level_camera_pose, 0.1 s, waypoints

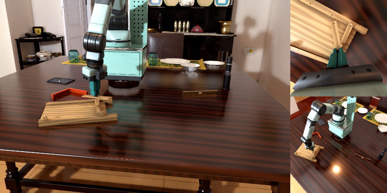R -214 332 1003, -8 98 17, 67 -7 74, 7. Camera 429, 0 33 94, 100 -1 0
R446583501492598517567493574007

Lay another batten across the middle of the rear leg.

R434587499491595529590495544000
